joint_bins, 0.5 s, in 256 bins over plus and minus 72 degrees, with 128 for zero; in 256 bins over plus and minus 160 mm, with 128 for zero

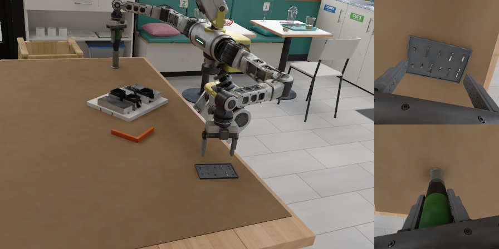R joints 109 86 -101 74 -90 98 57, 365 -598 170, 0 1 -100, 94 35 0, 37. L joints 111 105 -113 93 -96 88 -113, 273 590 81, 0 0 -100, -98 20 0, 100. Torso joints 339. Base. Camera 946 1704 818, -39 -81 -44, -92 38 11

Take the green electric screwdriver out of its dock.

136 123 138 123 123 146 127 0 122 116 116 118 135 109 121 47 128 128 128 128
